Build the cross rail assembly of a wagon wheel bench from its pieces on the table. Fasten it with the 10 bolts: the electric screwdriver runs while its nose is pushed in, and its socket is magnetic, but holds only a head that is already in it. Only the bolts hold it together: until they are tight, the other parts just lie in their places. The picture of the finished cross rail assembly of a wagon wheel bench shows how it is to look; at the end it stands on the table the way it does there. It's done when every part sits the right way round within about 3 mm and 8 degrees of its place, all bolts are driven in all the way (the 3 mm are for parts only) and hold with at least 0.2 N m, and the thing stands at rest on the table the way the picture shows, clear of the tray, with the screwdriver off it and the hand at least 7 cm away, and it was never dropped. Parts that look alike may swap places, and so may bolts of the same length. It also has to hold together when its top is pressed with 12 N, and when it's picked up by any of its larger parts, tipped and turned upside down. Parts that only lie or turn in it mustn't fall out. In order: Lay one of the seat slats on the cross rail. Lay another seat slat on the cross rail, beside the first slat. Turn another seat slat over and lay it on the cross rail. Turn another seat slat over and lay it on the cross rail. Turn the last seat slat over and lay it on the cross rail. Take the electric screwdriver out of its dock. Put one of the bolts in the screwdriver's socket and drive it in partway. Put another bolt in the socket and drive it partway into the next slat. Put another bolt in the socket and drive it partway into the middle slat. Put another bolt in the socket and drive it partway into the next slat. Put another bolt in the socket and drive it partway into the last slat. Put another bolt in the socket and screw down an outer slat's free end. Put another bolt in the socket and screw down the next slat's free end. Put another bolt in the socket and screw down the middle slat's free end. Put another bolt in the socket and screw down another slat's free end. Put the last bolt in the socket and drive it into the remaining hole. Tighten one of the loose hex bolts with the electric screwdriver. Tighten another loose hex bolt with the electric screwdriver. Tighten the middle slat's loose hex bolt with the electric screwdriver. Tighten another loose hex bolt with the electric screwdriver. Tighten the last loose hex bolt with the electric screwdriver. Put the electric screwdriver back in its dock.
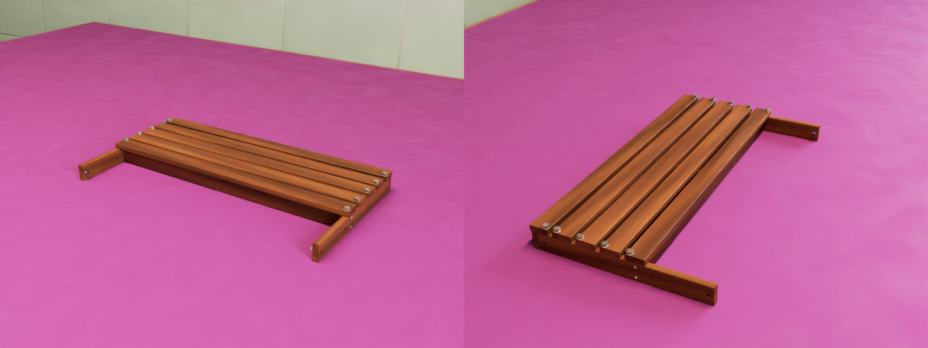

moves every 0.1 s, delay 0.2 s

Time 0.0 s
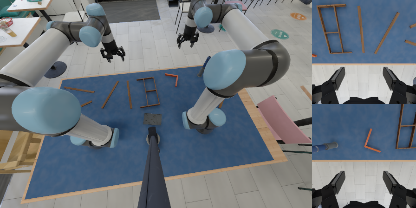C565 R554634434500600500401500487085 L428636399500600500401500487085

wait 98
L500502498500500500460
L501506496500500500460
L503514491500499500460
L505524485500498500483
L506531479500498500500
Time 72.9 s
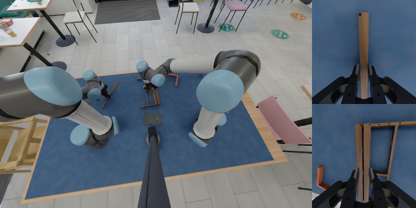C565 R492691375522597504404522483024 L388708367500600500405500531018

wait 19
R501499501499500501508 L500497500
R501497502498502502500 L500492500
R502494504497504504500 L501486501
R503490507495506508500 L504481501501500499500
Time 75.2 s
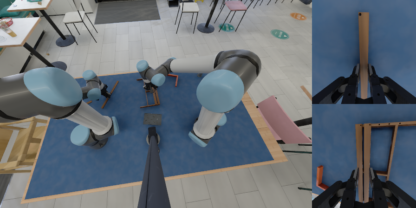C565 R493691375521598502404521483031 L388706367500600500405500531017

R505486509493508510500 L509478502502501497500
R506484510491510512500 L515477504504502495500
R506484510490511512500 L522480506506504493500
R506483511489511511500 L530483509508505490500
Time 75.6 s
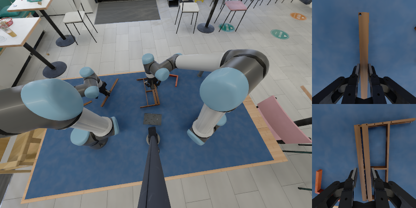C565 R495685379506599491400506494032 L392697368504600504405503532017

R506483512488510511500 L536484510510505488500
R506484511488510511500 L538486510512506487500
R506483511488510511500 L540486511513506487500
R506483511488510510500 L540486511513506487500
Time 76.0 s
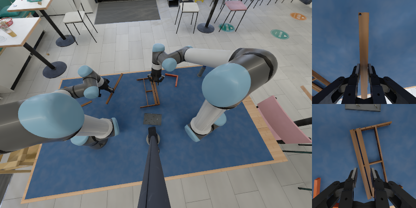C565 R497678384487596475401490510032 L407690372520597517409512541017

R506483511487510510500 L539486511513506487500
R505483512487510510500 L539486511513506488500
R505484511486509509500 L539487511514505488500
R506483511486509509500 L538487511514505488500
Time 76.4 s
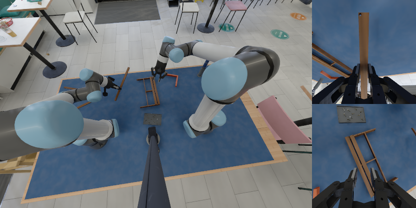C565 R500670389468587462407478528032 L424684377538587531416518551017

R506483511485508509500 L538487511514505488500
R506483511485508509500 L538487511515505488500
R506484511485508508500 L538487510515505488500
R506483511484507508500 L539486510515504489500
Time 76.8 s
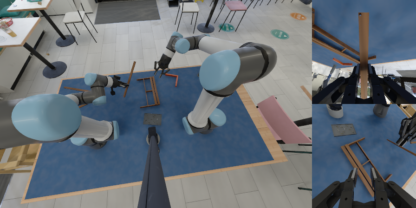C565 R502663393452572450415474545032 L441678382553572545423519561017

R506483512484507508500 L540486510515504489500
R506483511484506508500 L539486510516504488500
R506483511483506508500 L539486510516504488500
R506483511483505508500 L538485509516504489500
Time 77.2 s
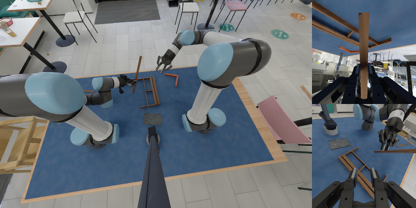C565 R505655398438553442424476560032 L458671386565552555429516569017

R506483511483505508500 L538486510516503489500
R506483512482504508500 L539487510516502489500
R505483511482503507500 L538487510516502489500
R504483510482503508500 L537487510516502489500
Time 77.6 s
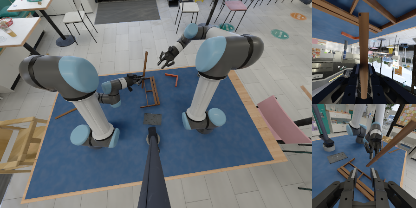C565 R507647403428532438431484571032 L475665390574530561434510575017

R501484507483503508500 L532488509515501490500
R499486504484502507500 L527490507512500492500
R494488499487501506500 L521493505509500494500
R488492493491500504500 L513496503506500496500
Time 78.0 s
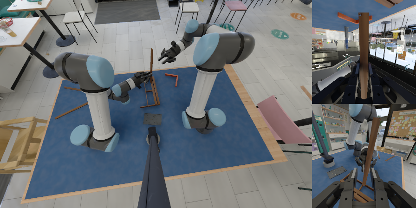C565 R508639407423509437437496577032 L489659394577507563436502577017

R486496490494499503500 L506498502504500498500
R488499490 L503499501502500499500
R493500493
hold
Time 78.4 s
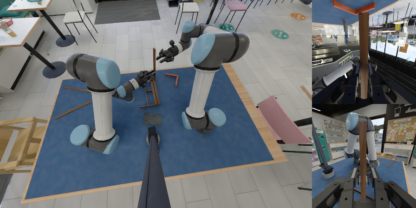C565 R503637404423500437437500577032 L493658395577500563437500577017

hold
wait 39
R499500499
R497500497
R495500495
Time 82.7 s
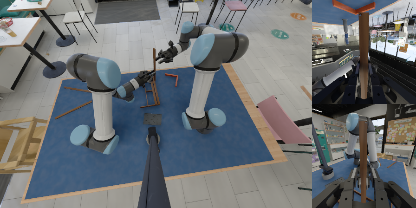C565 R502637403423500436436500577032 L493658395577500563437500577017

R492499493
R491499493499501500500
R492500493
R495500495
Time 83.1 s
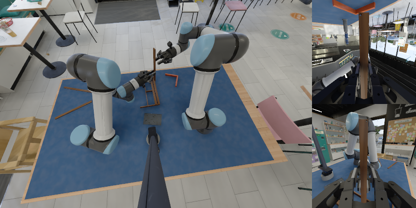C565 R499637400423499437437500577032 L493658395577500563437500577017

R497499497
hold
hold
R500500500500500500476
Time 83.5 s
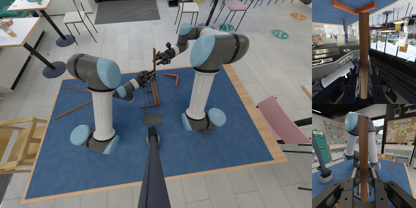C565 R498637399422499437437501578032 L493658395577500563437500577017

hold
hold
hold
hold
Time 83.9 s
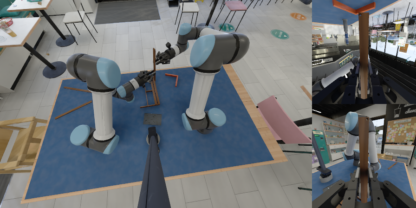C565 R498637399422499437437501578017 L493658395577500563437500577017

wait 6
L500500500500500500516
hold
hold
hold
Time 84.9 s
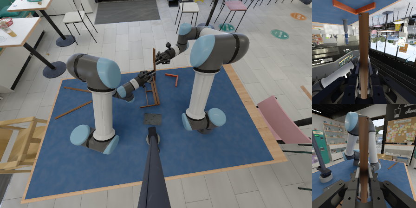C565 R498637399422499437437501578017 L493658395577500563437500577035

L497500498
L493500494
L488500490
L483500486
